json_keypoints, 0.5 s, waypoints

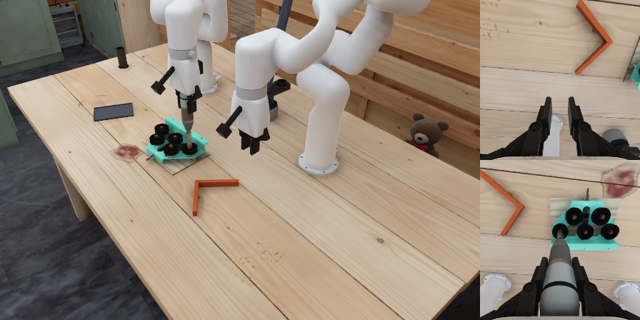R 363 50 210, 1 0 -100, 10 -100 0, 35. L 329 305 190, -1 0 -100, 9 -100 0, 24. Camera 890 962 810, -49 -61 -62, -78 62 0
{"right": {"points": [361.6, 50.5, 329.7, 360.0, 77.9, 209.7, 365.3, 22.8, 209.8]}, "left": {"points": [329.4, 305.3, 310.0, 330.8, 283.0, 190.0, 326.7, 327.3, 190.0]}}

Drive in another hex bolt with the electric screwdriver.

{"right": {"points": [361.4, 48.9, 322.7, 361.1, 58.6, 202.6, 363.0, 38.5, 202.7]}}
